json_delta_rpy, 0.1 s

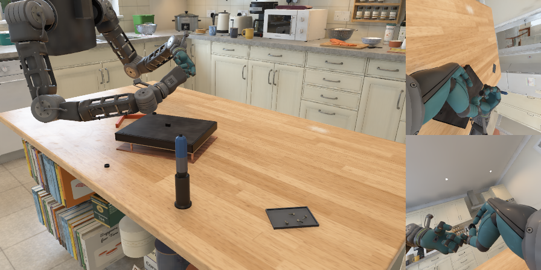R 536 -21 248, 6 100 -7, 74 0 67, 4, tips 18 33 106, 18 60 108, 7 45 64, -10 42 57. L 518 25 257, 0 -100 0, -71 0 70, 19, tips 17 -23 106, 17 -70 108, 7 -44 74, -10 -40 66. Base. Camera 949 -1284 521, -24 89 -38, 97 25 -1

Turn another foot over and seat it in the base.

{"right": {"position": {"x": -2.8, "y": 6.1, "z": 2.4}, "rotation": {"roll": 0.9, "pitch": -0.7, "yaw": 0.6}, "grip": 0.00}}
